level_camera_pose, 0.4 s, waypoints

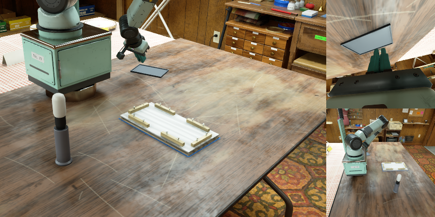R -67 588 1608, 22 78 58, -86 -12 49, 6. Camera 655, 2 46 89, 100 -5 0
R483647652522578558414488549006

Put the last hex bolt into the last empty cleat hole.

R489638642501584555431461561000
